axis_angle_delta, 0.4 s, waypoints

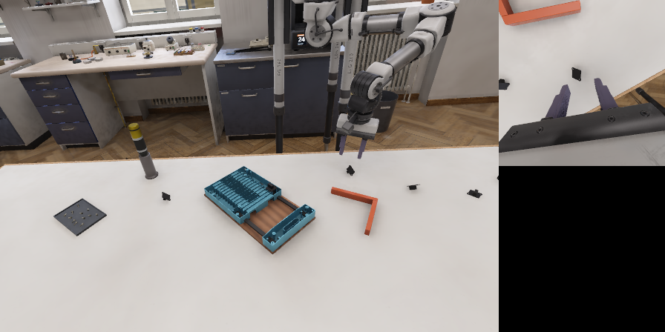R 629 55 81, -4 -4 -100, -38 -92 5, 46. Base. Camera 1367 -194 573, -81 -9 -58, -5 100 -8

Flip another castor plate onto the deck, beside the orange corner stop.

position: -0.2 -0.2 0.1; rotation: 0.34 -0.22 -0.91 32.2
